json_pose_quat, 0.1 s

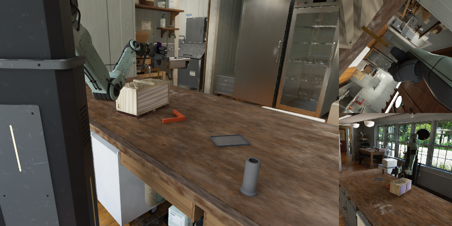R 779 -364 316, 9 -99 -7, 99 10 -6, 0, tips 44 76 123, 27 50 77, 7 48 77, -13 45 71. Base. Camera -622 -312 425, 95 -3 -32, -3 -100 2
{"arm": {"position": [0.779, -0.364, 0.316], "rotation": [0.490, 0.476, 0.556, -0.474], "gripper": 0.000, "thumb": [0.044, 0.076, 0.123], "index": [0.027, 0.050, 0.077], "middle": [0.007, 0.048, 0.077], "ring": [-0.013, 0.045, 0.071]}, "base": [0.000, 0.000, 0.000]}

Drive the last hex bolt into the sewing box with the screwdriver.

{"arm": {"position": [0.779, -0.364, 0.314], "rotation": [0.491, 0.472, 0.553, -0.480], "thumb": [0.043, 0.078, 0.122], "index": [0.028, 0.057, 0.070], "middle": [0.007, 0.050, 0.076], "ring": [-0.014, 0.046, 0.069]}}
